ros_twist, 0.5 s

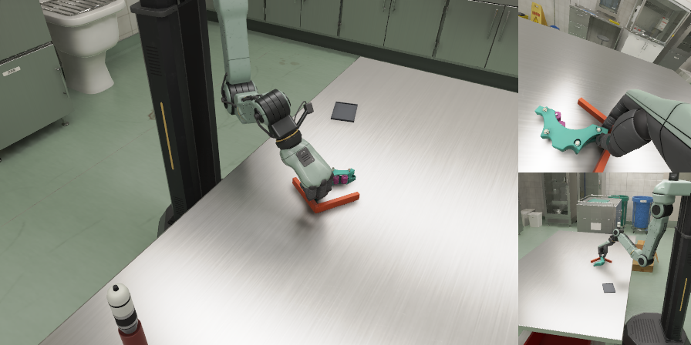R 471 -294 788, 5 24 -97, 86 -51 -8, 0, tips 20 48 148, 22 63 149, 9 53 78, -14 51 69. Base. Camera 694 -1130 1542, -33 71 -63, 91 41 -1

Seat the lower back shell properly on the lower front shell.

twist: {linear: {x: 0.000, y: 0.000, z: 0.000}, angular: {x: 0.00, y: 0.00, z: 0.00}}
gripper: {position: 0.000}
thumb: {thumb_x: 0.000, thumb_y: 0.000, thumb_z: 0.000}
index: {index_x: 0.000, index_y: 0.000, index_z: 0.000}
middle: {middle_x: 0.000, middle_y: 0.000, middle_z: 0.000}
ring: {ring_x: 0.000, ring_y: 0.000, ring_z: 0.000}
cmd_vel: {linear: {x: 0.000, y: 0.000}, angular: {z: 0.000}}
